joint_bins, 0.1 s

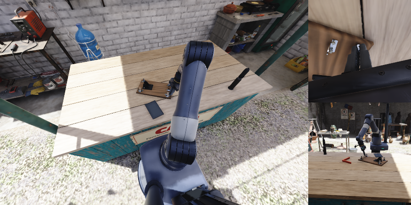R joints 29 53 77 15 62 -139, 496 -179 798, -6 30 -95, -98 -19 0, 5. Torso joints 455. Base. Camera 9 130 1469, 54 -18 -82, -31 -95 0

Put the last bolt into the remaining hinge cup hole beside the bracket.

128 128 128 128 128 128 0 128 128 128 128
